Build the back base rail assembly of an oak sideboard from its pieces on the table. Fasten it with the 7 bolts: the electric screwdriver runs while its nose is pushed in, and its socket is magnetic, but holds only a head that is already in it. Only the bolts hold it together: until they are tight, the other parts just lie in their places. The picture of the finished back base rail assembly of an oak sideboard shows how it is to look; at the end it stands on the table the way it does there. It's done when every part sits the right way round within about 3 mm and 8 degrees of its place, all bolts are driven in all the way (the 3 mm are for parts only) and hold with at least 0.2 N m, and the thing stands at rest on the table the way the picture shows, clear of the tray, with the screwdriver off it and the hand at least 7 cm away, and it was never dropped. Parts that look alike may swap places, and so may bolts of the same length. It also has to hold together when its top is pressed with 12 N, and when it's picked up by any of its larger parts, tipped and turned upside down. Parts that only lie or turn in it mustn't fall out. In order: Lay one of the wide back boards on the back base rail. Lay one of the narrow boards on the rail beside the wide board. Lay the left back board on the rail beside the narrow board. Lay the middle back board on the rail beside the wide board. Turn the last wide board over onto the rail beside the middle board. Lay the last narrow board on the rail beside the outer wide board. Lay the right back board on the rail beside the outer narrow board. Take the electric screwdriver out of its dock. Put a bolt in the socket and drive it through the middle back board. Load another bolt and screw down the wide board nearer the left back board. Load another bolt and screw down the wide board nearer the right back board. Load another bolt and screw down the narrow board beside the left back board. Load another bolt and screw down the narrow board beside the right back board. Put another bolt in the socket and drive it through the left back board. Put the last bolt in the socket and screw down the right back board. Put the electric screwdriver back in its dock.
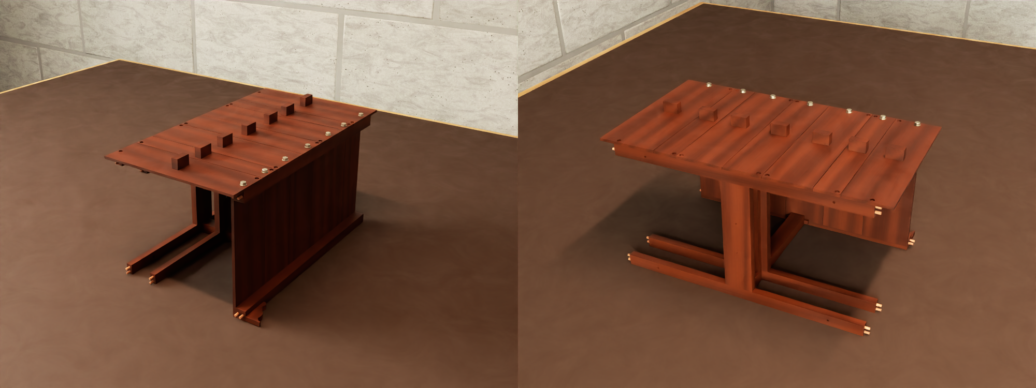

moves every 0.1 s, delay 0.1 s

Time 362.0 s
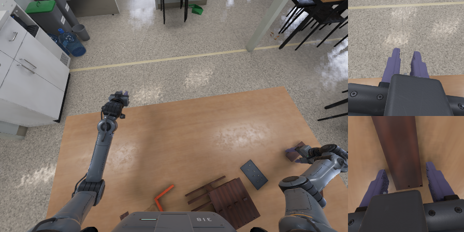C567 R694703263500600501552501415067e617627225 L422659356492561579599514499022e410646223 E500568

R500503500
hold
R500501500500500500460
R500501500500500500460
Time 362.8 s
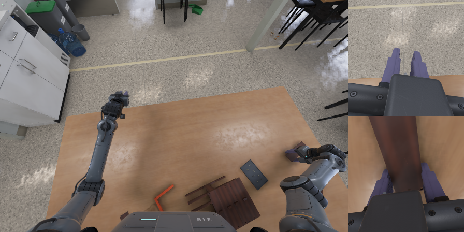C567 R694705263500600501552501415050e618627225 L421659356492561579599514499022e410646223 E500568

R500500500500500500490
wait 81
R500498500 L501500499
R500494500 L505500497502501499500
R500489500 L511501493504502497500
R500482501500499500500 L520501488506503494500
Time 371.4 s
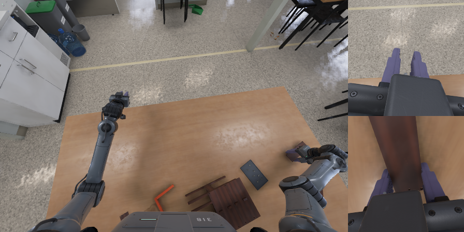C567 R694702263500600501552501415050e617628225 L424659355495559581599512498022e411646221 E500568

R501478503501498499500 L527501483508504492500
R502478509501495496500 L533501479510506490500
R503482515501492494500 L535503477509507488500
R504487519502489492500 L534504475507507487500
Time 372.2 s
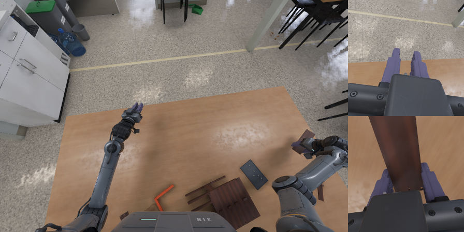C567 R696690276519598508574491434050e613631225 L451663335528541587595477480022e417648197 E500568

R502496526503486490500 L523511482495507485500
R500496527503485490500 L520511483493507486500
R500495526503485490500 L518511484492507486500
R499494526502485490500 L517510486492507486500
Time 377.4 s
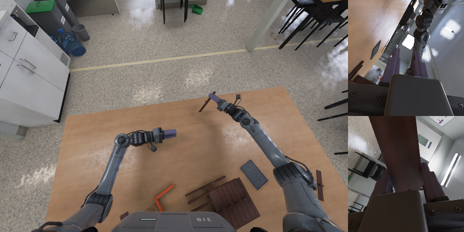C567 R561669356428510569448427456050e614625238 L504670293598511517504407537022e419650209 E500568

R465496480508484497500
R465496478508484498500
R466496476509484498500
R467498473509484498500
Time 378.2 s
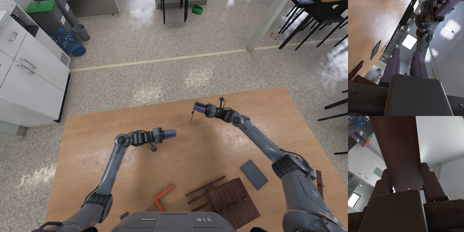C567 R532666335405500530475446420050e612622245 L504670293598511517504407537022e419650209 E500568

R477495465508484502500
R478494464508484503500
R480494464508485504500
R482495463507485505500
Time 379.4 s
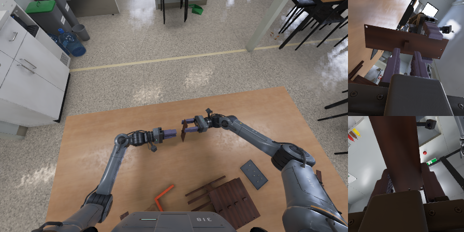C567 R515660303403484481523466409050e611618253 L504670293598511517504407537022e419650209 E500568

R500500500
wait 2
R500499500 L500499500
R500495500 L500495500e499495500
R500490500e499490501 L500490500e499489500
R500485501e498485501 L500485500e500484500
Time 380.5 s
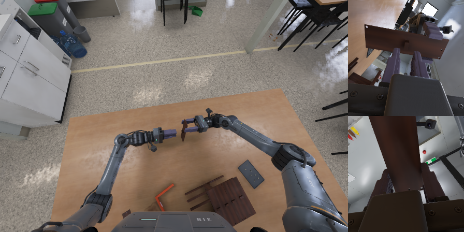C568 R515660302403484480524466409050e611618254 L504670292598511518504407537022e420650207 E500568

R500467500501500500500e496465500 L500467500e501462501
R501465500e494462500 L500465500e502456501
R501464500e491459499 L500464500e504451501
R500464499e488459498 L501465500e505445501
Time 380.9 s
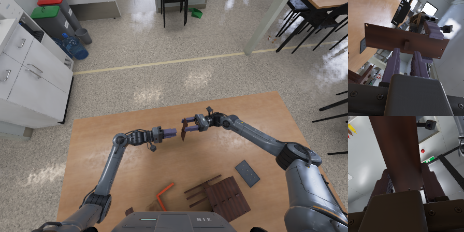C568 R516655301403484480524467409050e615614252 L506665291598512517505407538022e419649207 E500568

R500465499e484460496 L500466500e506441501
R501467500e481461495 L500467500e508437501
R501470499e478463493 L500470500e509435500
R501473499e477467492 L500474500e510435500
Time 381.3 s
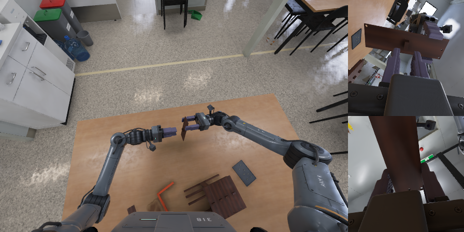C568 R515647301403484480525467409050e617605254 L504657291598511517504407537022e417645206 E500568

R500477499e475472490 L500478500e511436500
R500482500e475477490 L500482500e511440500
R501488499e475481491 L500488500e511446500
R501493499e477486492 L500494500e510454500
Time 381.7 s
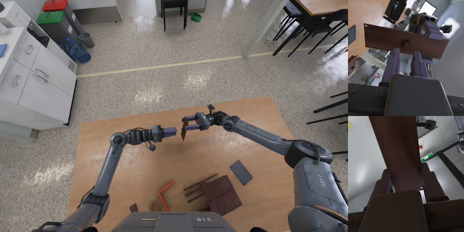C568 R514647303403484480524467409050e615606254 L504657293598511517504407537022e416645208 E500568

Re479491494 Le509464500
Re483493497 Le507474500
Re489494499 Le505483500
hold
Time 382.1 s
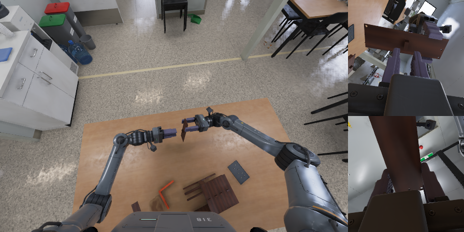C568 R520658302403484479525467409050e617616253 L509668292598511518504407537022e425649206 E500568

hold
hold
hold
B497499496
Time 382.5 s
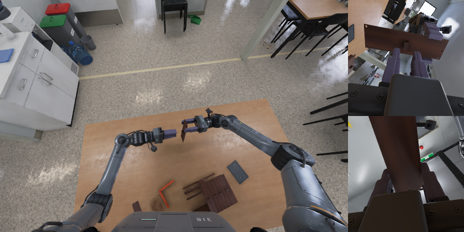C568 R517659301404484479526467409050e614616254 L507669291598511519503407537022e424648205 E500568

B485498484
B470496467
L501501495 B457494452
B450494445
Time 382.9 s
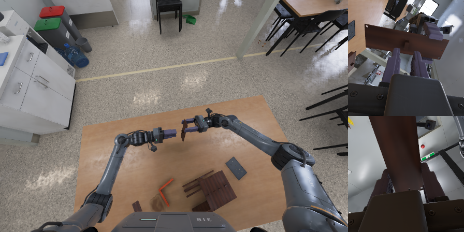C567 R518663296402485485520467408050e613620237 L507673287599511513506407537022e419653204 E500568

B451494446
B460495455
B474496471
B489498487
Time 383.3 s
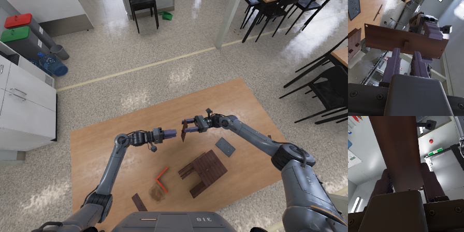C567 R517661297402485485520466408050e611618243 L506671288599511513506407537022e418650207 E500568

B490497488
B479492474
B464486456
L504502495499500500500 B454483446
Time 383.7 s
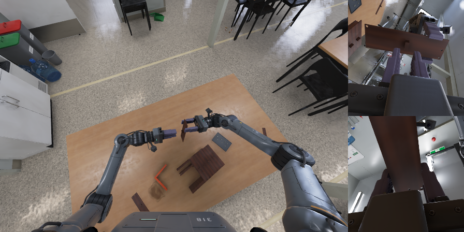C568 R520664294403484483521467408050e616622237 L508674285598511514506407537022e423654202 E500568

B452482444
B458484451
B469489464
B484495482
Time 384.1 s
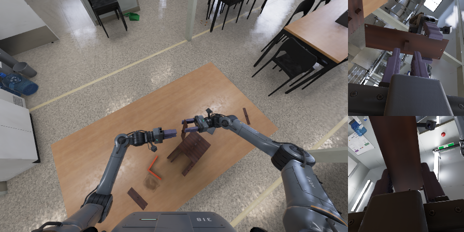C568 R516657297403485483522466408050e610614246 L505667287598512515505408538022e418646205 E500568

hold
hold
hold
hold
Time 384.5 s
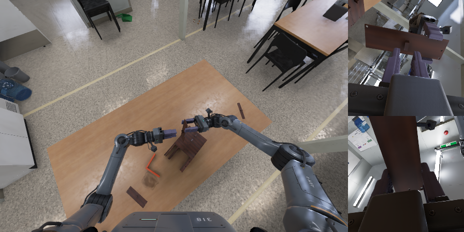C568 R518656305403484481523467409050e613614255 L507666296598512516505407538022e422646211 E500568

hold
hold
hold
hold
hold
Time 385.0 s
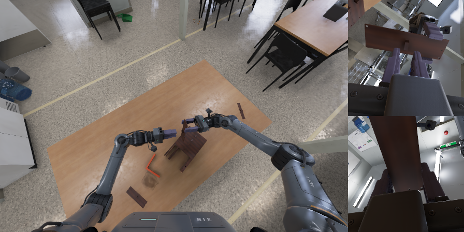C568 R518656305403484482523467409050e613614255 L508666295598512516505407538022e422646211 E500568

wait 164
L502500500
L505501501
L509501503
L512501503
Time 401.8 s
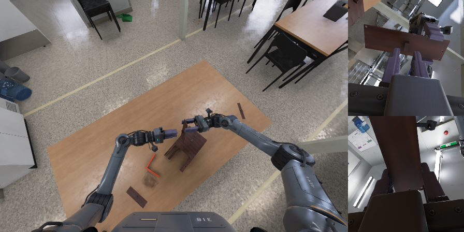C568 R518656305403484482523467409050e613614255 L509667296598512516505408538022e422646212 E500568

L515502503500500501500
L517503503
L515503503
L512502502
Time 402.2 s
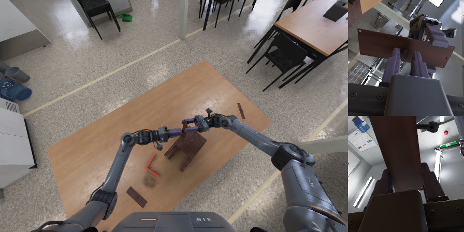C568 R518656305403484482523467409050e613614255 L516668297598512516506408538022e426646214 E500568

L508501501
L504501501
L502501501
hold
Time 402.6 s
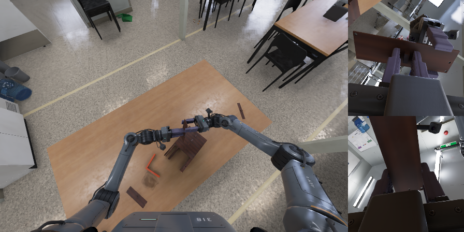C568 R518656305403484482523467409050e613614255 L519668297598513516506408538022e428647215 E500568

hold
L500500500500500500478
hold
hold
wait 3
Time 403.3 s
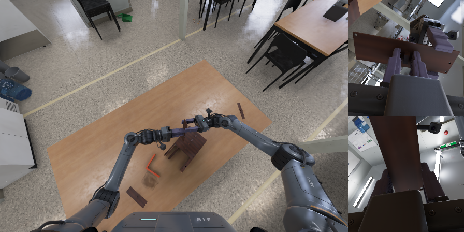C568 R518656305403484482523467409050e613614255 L519668298598513516506408538012e428647215 E500568

hold
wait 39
R500500500500500500517
hold
hold
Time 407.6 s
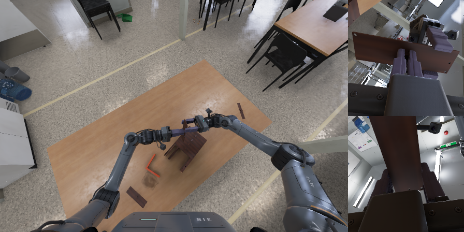C568 R518656305403484482523466409050e613614255 L519668298598512516505407538007e428647215 E500568

hold
L500499500
hold
R501500500
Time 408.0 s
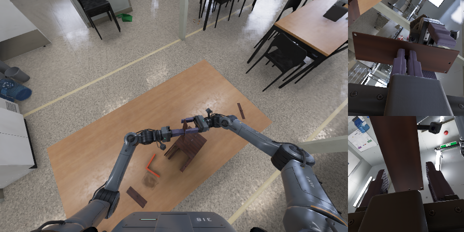C568 R518656305403484482523467409067e613614255 L519668297598513516506408538007e428647215 E500568

R506501502
R512502503 L499500500
R519503505 L498499500
R522504506 L496498499
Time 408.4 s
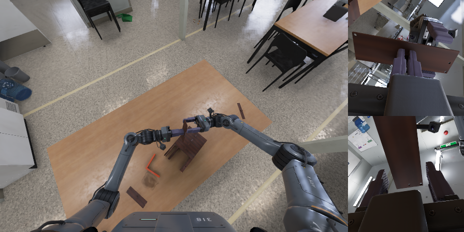C568 R523657306403485482523466409067e614612255 L519668297598513516506408538007e428647215 E500568

R518503504 L494498499
R511501503 L493498500
R505501503498501499500
R502500506496503498500 L499500500
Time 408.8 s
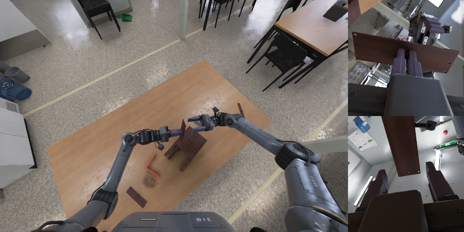C568 R529658308403485482522465409067e615611255 L516667297598513516506408538007e427646214 E500568

R500499509493505497500 L500502500502500502500
R498498514491506496500 L500504500504501504500
R497498517489508496500 L501505501506502506500
R499497518487510496500 L501506503509502509500
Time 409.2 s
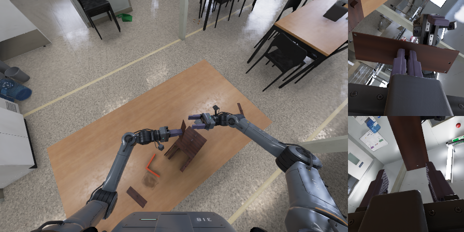C568 R529657313401488493512453413067e617613252 L516669297597517515511406532007e426646215 E500568

R502498518486511497500 L501509502511503511500
R503498519486511498500 L500510501512503512500
R503498519487511499500 L499510502512503513500
R504498518487511500500 L500509500512503513500
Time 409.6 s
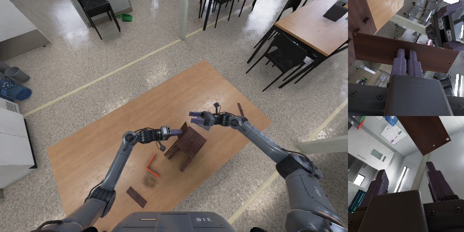C568 R530657320401492509498437423067e618616246 L517673298594529515527405517007e424646216 E500568

R505498517486511501500 L499509500512502513500
R506498516486512502500 L498509498512501513500
R505497516487512503500 L499508497512501512500
R506498515487511503500 L499507496512501513500
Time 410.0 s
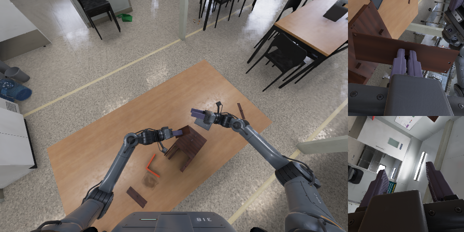C568 R533657327404494528488422439067e618620239 L516677298588544520545411498007e422645215 E500568

R507498515487511504500 L499507495513500513500
R508498514487511505500 L499507493513500513500
R508498514488511505500 L499507490512499513500
R509498515488512505500 L499505490511499513500
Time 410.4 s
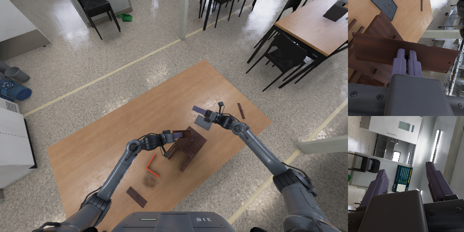C568 R537656333411495546485410460067e616625231 L516681294577557530563425480007e420645207 E500568

R509497515487512506500e492512485 L500504488510499514500
R509498514487511507500 L500504486510499514500
R511498513488511507500 L501506483509501514500
R512498512488511507500 L501508481506503515500
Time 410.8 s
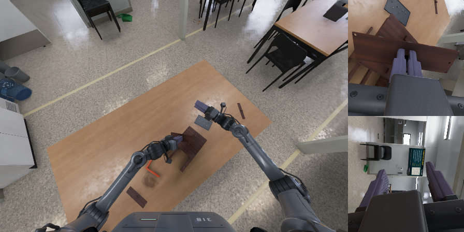C568 R540656338420496559488403478067e614629226 L516683289565565539576441471007e419645201 E500568

R512498511488511508500 L501509482504505516500
R512500511488511508500 L502510484502506515500
R512500511488511508500 L503511485499508514500
R512499511488511509500 L503511487496509514500
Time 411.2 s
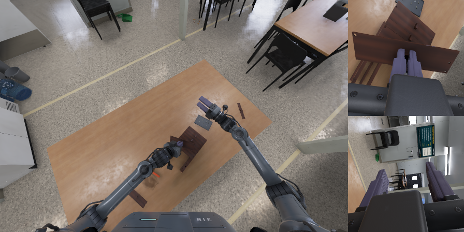C568 R546655342432500574500400500067e610633220 L516688281551578536584463460007e419644200 E500568

R513499510489511509500 L502511489495509514500
R514500509489511509500 L502511489495509514500
R513499508489511509500 L501512489494509514500
R513499509489511509500 L501512490493509514500
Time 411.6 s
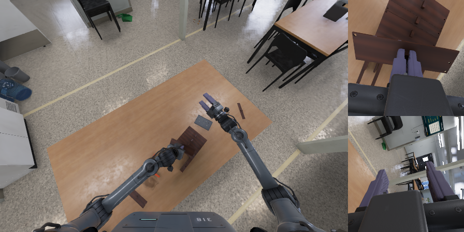C568 R551655346445505584515402516067e606636217 L516693275537590524584478451007e424646205 E500568

R513498509490511510500 L500512491492508513500
R513499508490511510500 L500511491492508513500
R513500507490511510500 L499510490492508514500
R514499507490511510500 L499510491492507514500
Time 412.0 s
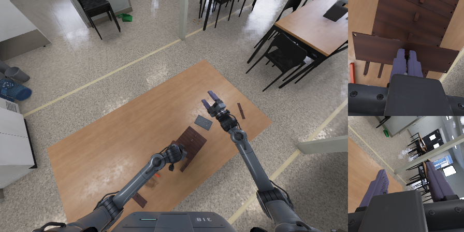C568 R557655349459511590534410527067e601638214 L516699271519598509581489442007e435647207 E500568

R514500506490511510500 L499511492492507512500
R514499505491511510500 L499512492492507511500
R513500504491511510500 L499513493493505509500
R514500505491511511500 L499513496495503506500
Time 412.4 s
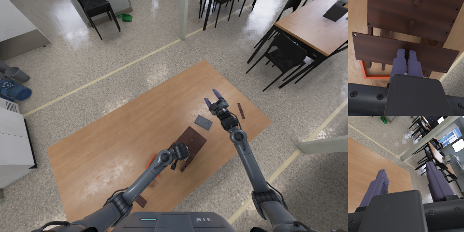C568 R561654350470518594550419531067e598640214 L515703268504600498577495436007e443648209 E500568

R513500505491511511500 L499512498498502503500
R513500504491511511500 L500509499
R513500502491511511500 L500504500500500501500
R514499502492512511500
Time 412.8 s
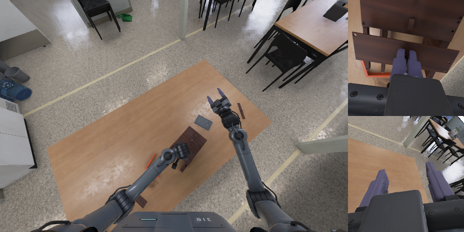C568 R566654352482527595568434532067e593642214 L515708267500600495575497434007e445648212 E500568

R513499502492512510500
R513500502492512511500
R513500502492512511500
R513499502492512511500
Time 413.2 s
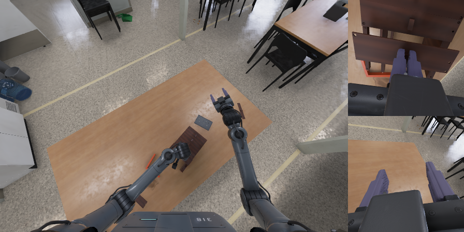C568 R572653352495537593585452524067e586644216 L515708267499600495575497434007e445647212 E500568

R514499501493512511500
R514500500493512510500e484503507
R513500499492512510500
R512500499493512511500
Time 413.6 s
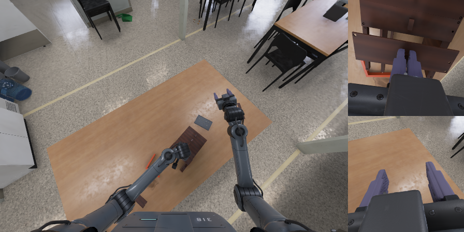C568 R577653352503546589593467513067e582645218 L515708267500600495575497434007e445647212 E500568

R511501500494512510500
R509501500495510508500
R506500500496507505500
R503501499497504503500
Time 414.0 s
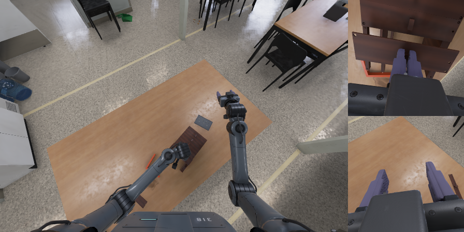C568 R581652352511555583598482499067e576646223 L515708267500600495575497434007e445647212 E500568

R501500500
hold
hold
hold
hold
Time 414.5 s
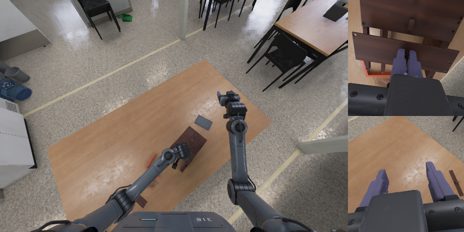C568 R581652352511556582599483498067e575645223 L515708267500600495575497434007e445647212 E500568

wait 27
L500503500
L500506500
L499510500
L499512500
L500513500
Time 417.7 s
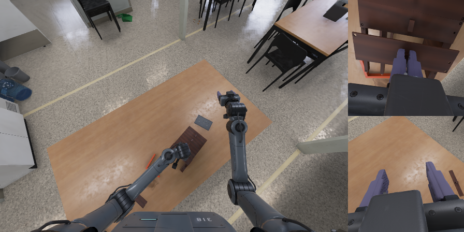C568 R581652352511556582599483498067e575645223 L515710267499600495575497434007e444647213 E500568

L501511501
L500507500
L500504499
hold
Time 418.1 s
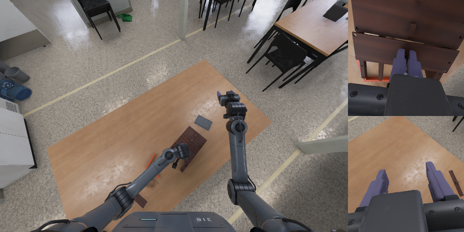C568 R581652353511556582599483498067e576645223 L515715267499600495575497434007e444647215 E500568

hold
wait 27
L499500500
hold
L500501499
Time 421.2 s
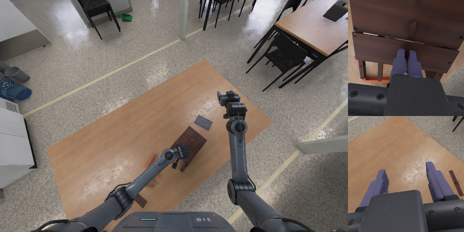C568 R581652352511556582599483498067e575645223 L515715267500600495575497434007e443647215 E500568

L500502499
L500503500
L500503501
L500503500
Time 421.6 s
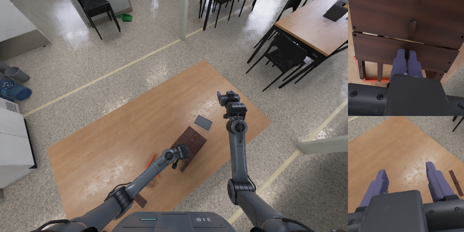C568 R581652352511556582599483498067e575645223 L515716266499600495575497434007e443647215 E500568

L500503500
hold
hold
hold
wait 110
